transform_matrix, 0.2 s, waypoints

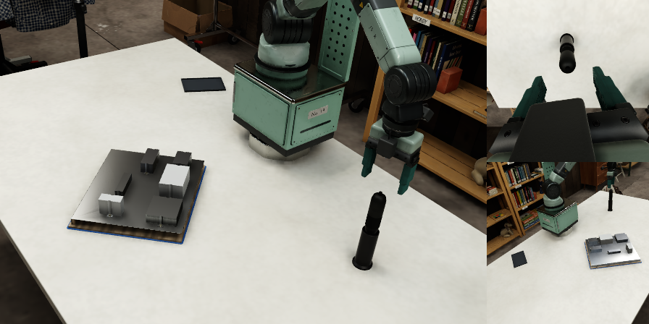R 176 499 1008, -1 0 -100, 20 -98 0, 76. Camera 1040 1033 1687, -54 -62 -57, -78 62 7
matrix: 0.980 0.201 -0.008 0.176 0.201 -0.980 -0.004 0.499 -0.008 0.002 -1.000 1.008; gripper: 0.076

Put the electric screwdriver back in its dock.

done
